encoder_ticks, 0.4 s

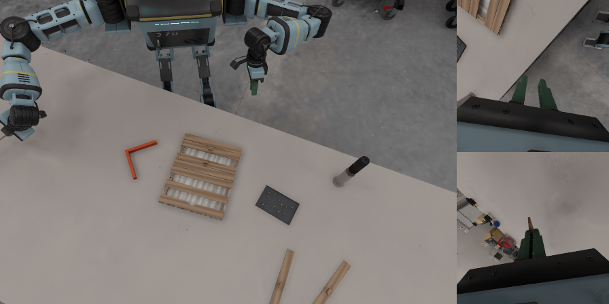R joints 122 74 -106 82 -130 94 52, 455 -701 834, -17 -70 -70, 58 50 -64, 4. L joints 122 64 -78 133 85 -95 155, 433 271 928, 24 1 -97, -97 5 -24, 24. Torso joints 336. Base. Camera 1105 26 1811, -42 10 -90, 15 99 5
3435,2895,845,2985,571,3114,2644,4,3440,2781,1164,3558,3020,972,3809,24,336,0,0,2048

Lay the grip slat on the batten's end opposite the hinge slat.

3438,2922,879,3228,557,3211,2698,0,3430,2782,1157,3559,3009,980,3809,24,343,0,0,2048
